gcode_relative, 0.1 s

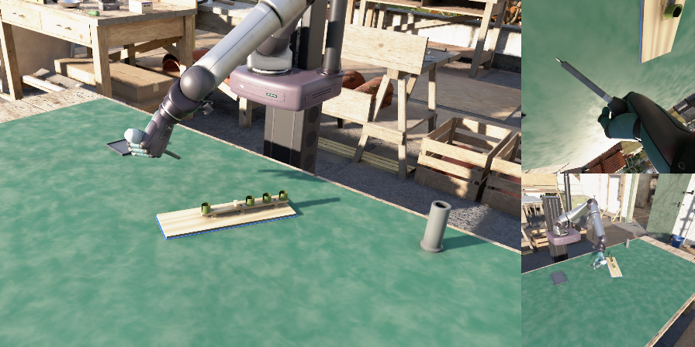R 616 11 119, 28 -90 -33, 40 42 -81, 0, tips 35 65 102, 20 39 67, 6 37 67, -9 32 64, -22 31 61. Base. Camera 1290 919 604, -71 -54 -44, -62 78 5

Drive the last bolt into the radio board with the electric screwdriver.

G91 G1 X4.6 Y13.4 Z3.3 A1.8 B-1.4 C3.3 S0.0
